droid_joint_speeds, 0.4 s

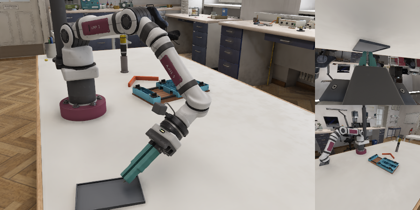R joints 63 72 65 -83 90 -69, 30 -493 795, -82 -17 -55, 20 -98 1, 6. Camera -107 -1009 1186, 35 86 -38, 93 -38 0

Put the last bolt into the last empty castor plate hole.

[-0.26, -0.32, 0.42, 0.61, 0.09, 0.34, 0.95]
